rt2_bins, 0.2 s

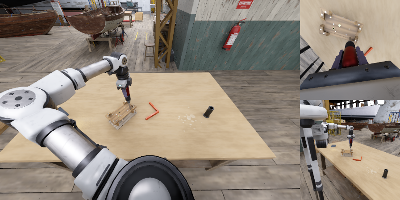R 737 152 240, 0 0 -100, 99 -15 0, 36. Base. Head 0 46. Camera 250 0 680, 69 0 -72, 0 -100 0

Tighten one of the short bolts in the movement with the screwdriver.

0 128 129 127 128 128 128 255 128 128 128 128 128
